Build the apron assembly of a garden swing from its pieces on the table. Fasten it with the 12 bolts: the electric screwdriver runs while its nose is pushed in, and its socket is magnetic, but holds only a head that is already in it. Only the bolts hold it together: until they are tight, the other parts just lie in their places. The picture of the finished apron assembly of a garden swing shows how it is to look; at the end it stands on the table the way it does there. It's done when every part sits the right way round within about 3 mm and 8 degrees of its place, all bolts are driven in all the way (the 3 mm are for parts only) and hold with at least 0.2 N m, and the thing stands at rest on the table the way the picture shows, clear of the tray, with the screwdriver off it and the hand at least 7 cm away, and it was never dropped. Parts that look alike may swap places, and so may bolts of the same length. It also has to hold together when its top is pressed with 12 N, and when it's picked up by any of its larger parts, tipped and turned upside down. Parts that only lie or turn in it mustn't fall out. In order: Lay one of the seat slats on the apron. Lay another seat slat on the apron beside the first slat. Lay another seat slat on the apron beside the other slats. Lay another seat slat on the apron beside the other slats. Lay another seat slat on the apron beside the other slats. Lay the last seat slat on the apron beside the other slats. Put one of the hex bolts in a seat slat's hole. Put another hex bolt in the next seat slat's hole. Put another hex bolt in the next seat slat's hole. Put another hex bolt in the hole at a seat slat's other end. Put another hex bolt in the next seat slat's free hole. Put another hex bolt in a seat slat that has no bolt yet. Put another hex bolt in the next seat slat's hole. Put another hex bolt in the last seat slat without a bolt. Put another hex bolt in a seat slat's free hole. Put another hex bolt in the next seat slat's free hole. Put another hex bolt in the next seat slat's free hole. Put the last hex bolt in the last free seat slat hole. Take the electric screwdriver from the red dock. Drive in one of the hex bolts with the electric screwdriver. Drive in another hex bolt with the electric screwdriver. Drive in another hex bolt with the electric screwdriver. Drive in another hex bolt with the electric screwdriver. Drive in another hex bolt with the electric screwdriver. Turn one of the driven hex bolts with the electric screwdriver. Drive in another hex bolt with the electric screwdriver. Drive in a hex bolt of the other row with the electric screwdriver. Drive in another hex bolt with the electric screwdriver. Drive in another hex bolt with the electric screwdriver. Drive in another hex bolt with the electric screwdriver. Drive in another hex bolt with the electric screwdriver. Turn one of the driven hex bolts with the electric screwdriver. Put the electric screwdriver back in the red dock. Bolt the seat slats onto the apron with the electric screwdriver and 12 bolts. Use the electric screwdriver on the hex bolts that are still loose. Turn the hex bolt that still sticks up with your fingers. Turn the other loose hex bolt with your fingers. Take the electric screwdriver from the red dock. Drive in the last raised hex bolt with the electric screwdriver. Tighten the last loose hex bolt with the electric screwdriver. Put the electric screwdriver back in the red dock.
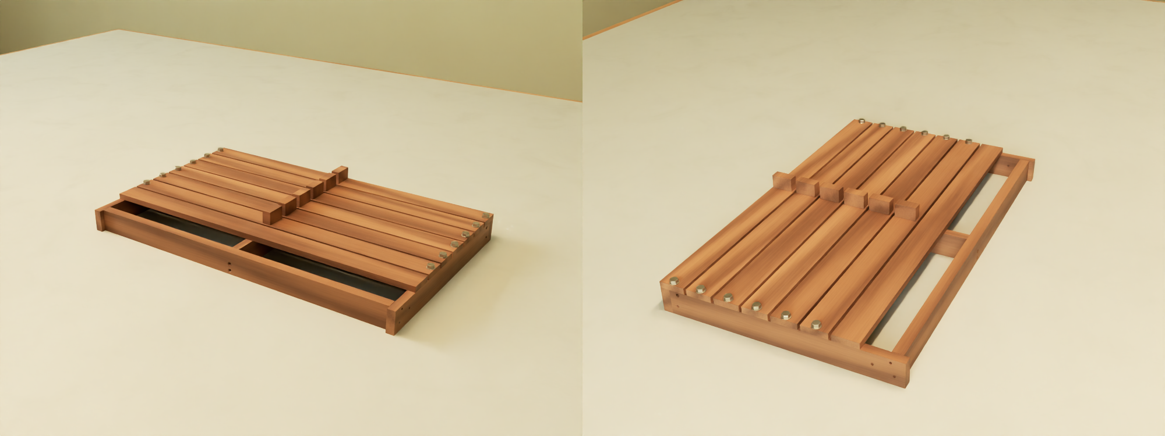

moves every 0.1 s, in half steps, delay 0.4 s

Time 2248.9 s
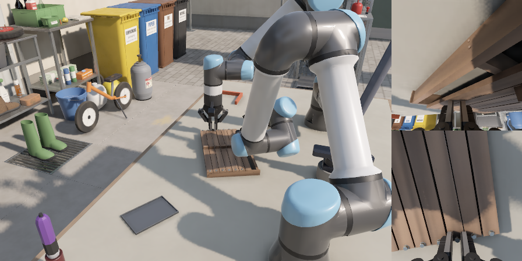C528 R516663564501600501401501512010 L541662545454568557422500438008

hold
hold
hold
hold
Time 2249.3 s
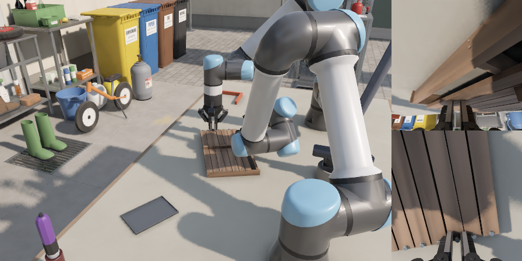C528 R516663564501600501401501512010 L541662545454568557422500438008

hold
hold
hold
hold
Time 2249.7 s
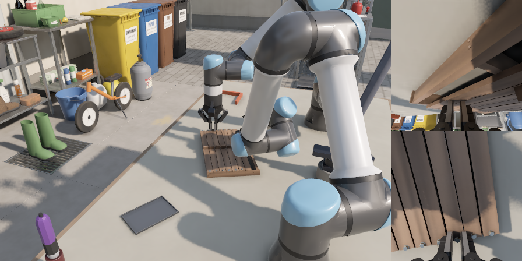C528 R516663564501600501401501512010 L541662545454568557422500438008

hold
hold
hold
hold
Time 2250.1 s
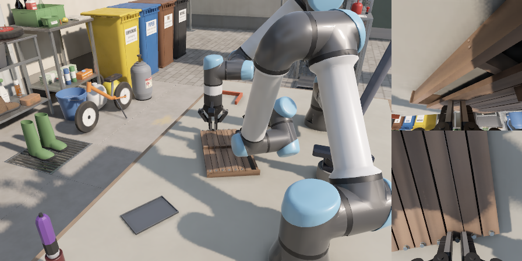C528 R516663564501600501401501512010 L541662545454568557422500438008

hold
hold
hold
hold
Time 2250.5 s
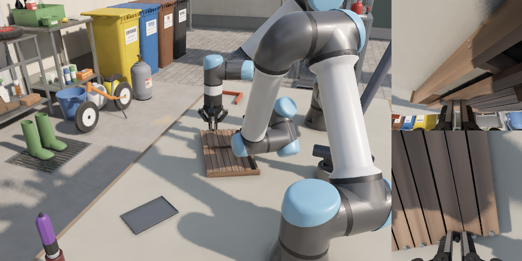C528 R516663564501600501401501512010 L541662545454568557422500438008

hold
hold
hold
hold
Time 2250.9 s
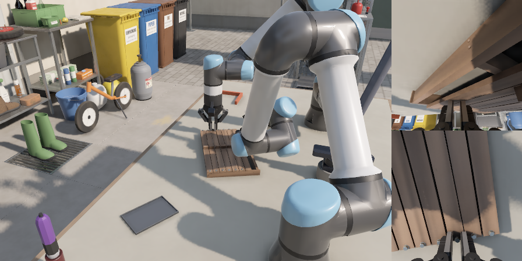C528 R516663564501600501401501512010 L541662545454568557422500438008

hold
hold
hold
hold
